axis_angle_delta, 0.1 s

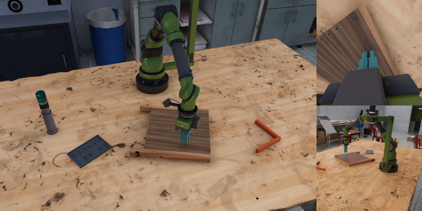R 476 -11 73, 1 -1 -100, 73 -69 2, 6. Camera 1163 -335 857, -74 23 -64, 30 95 0

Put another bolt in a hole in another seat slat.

position: 0.5 3.0 -0.5; rotation: 0.01 0.04 1.00 12.8; gripper: 0.0
